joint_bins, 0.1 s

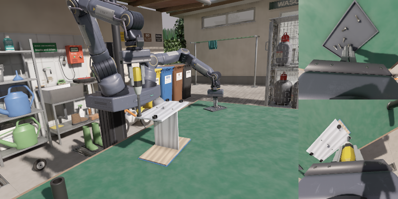R joints 30 15 22 98 -28 68 31, 424 -344 336, 0 0 -100, -49 -87 0, 33. L joints 70 66 49 78 101 -58 -77, 427 530 21, -1 4 -100, -98 -20 0, 2. Torso joints 595. Base. Camera 929 -908 436, -61 76 -23, 79 61 -7

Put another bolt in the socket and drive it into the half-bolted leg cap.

125 126 130 126 129 133 129 0 129 123 131 134 132 126 130 0 128 128 128 128
